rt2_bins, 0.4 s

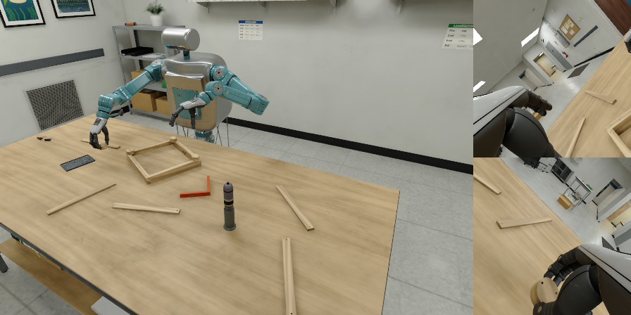R 687 -135 111, 0 2 -100, 100 7 0, 34, tips 15 21 125, 24 70 125, 6 70 125. L 570 317 264, 40 -14 -91, -85 31 -42, 96, tips 15 12 123, 21 -106 124, 4 -106 125. Base. Camera 1488 1124 761, -75 -44 -49, -49 87 -2

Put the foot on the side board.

0 128 128 128 128 128 128 203 128 128 128 128 128 128 128 128 128 128 128 128 128 128 128 0 128 128 128 128 128 128 128 128 128 135 200 142
